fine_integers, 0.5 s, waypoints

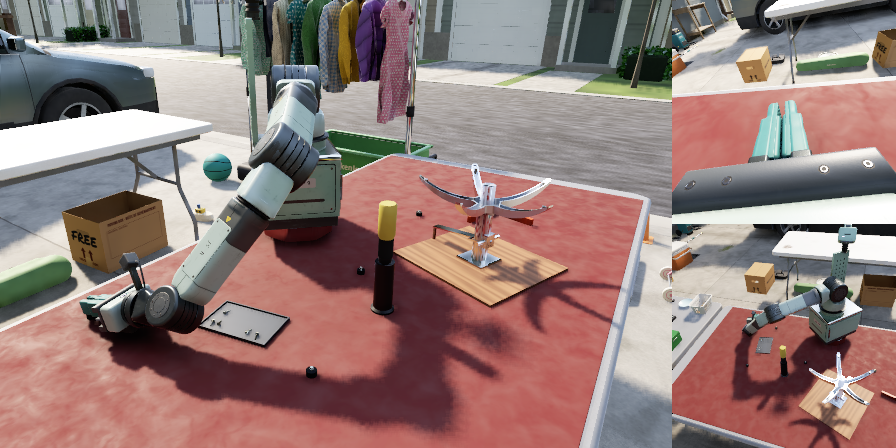R -443 -372 30, -79 57 -23, 58 81 1, 6. Camera -134 -1239 548, 18 90 -40, 98 -19 1
-44295,-37158,3001,-5535,-17377,-4508,601

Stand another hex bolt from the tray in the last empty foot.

-44296,-37182,2764,-5533,-17377,-4510,0
